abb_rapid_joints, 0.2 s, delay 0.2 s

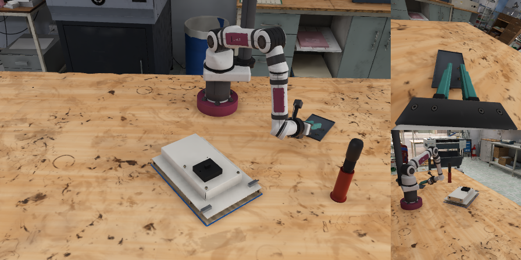R joints -30 64 100 46 86 -19, 177 357 40, -64 67 -37, 67 73 15, 19. Camera 1276 -46 815, -80 -3 -60, -4 100 0
MoveAbsJ [-30.2,64.4,100.4,46.0,86.2,-18.9], vmax, fine, tool0;
g_MoveTo 19.3;

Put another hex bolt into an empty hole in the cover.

MoveAbsJ [-28.5,63.0,112.7,63.6,83.5,-23.9], vmax, fine, tool0;
